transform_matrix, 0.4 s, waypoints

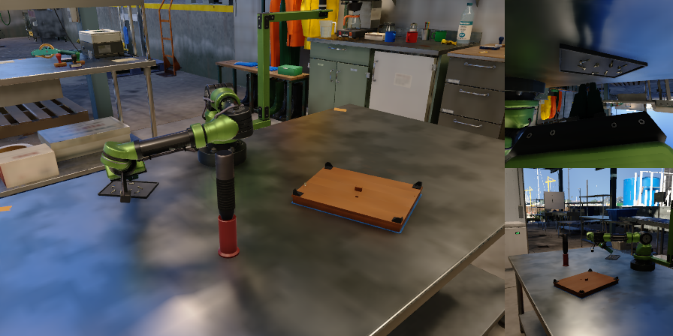R 45 -345 57, -70 40 -60, -38 -91 -17, 6. Camera 1079 -730 534, -71 57 -40, 63 78 -2
matrix: 0.610 -0.380 -0.696 0.045 -0.108 -0.909 0.402 -0.345 -0.785 -0.170 -0.595 0.057; gripper: 0.006

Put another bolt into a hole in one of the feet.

matrix: 0.802 -0.039 -0.596 0.133 0.268 -0.868 0.419 -0.282 -0.534 -0.496 -0.685 0.077; gripper: 0.000
